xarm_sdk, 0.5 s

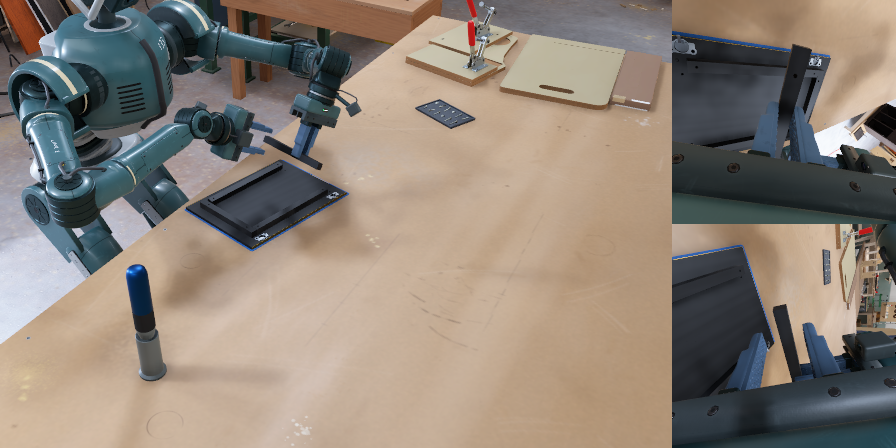R 389 57 158, 23 83 -51, 13 49 86, 40. L 482 70 148, -12 -48 -87, -23 -84 50, 14. Base. Camera 1249 -1188 991, -39 72 -58, 87 48 2
right.set_servo_cartesian([389.3, 57.3, 158.3, 120.6, 0.4, 164.9])
right.set_gripper_position(309)
left.set_servo_cartesian([481.7, 70.2, 147.9, 150.3, -0.2, -14.9])
left.set_gripper_position(106)
base.move(0.0, 0.0, 0.0)

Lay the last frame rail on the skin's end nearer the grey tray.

right.set_servo_cartesian([412.8, -32.7, 207.9, 131.8, 7.4, 163.9])
right.set_gripper_position(479)
left.set_servo_cartesian([474.5, 95.5, 126.0, 161.0, -0.2, -14.5])
left.set_gripper_position(0)
base.move(-0.1, 0.1, 0.0)
